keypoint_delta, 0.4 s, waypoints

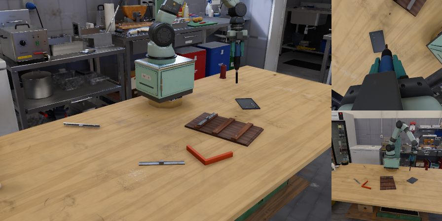R 378 377 1629, 4 98 -19, -100 3 -10, 36. Camera 647, 0 40 92, 100 0 0

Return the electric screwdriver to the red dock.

R532495600467505522545501510
